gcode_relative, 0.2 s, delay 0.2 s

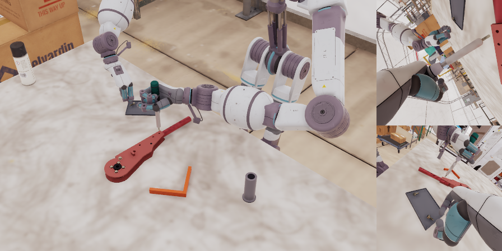R 482 -370 805, 0 0 -100, 32 95 0, 5, tips 24 40 133, 27 76 135, 9 55 93. L 604 -121 982, 97 -23 2, 23 97 -5, 0, tips 47 -77 128, 30 -52 80, 8 -50 80. Base. Camera 1337 900 1970, -52 -54 -66, -70 71 -3

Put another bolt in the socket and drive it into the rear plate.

T1 G91 G1 X0.0 Y0.0 Z0.0 A0.0 B0.0 C0.0 S4.6
T2 G91 G1 X0.7 Y0.3 Z-3.7
